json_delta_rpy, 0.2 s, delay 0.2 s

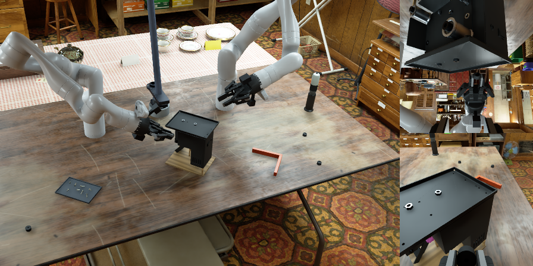R 456 -139 215, 0 84 -54, 100 -1 -1, 19. L 426 122 296, 0 -93 -36, 100 0 0, 35. Camera 1738 -632 1211, -73 36 -58, 41 91 5

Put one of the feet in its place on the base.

{"right": {"position": {"x": -8.7, "y": 18.7, "z": 20.2}, "rotation": {"roll": 8.0, "pitch": -0.1, "yaw": 0.1}, "grip": 0.01}, "left": {"position": {"x": -2.8, "y": -21.0, "z": 0.1}, "rotation": {"roll": -6.0, "pitch": -0.3, "yaw": 0.2}}}
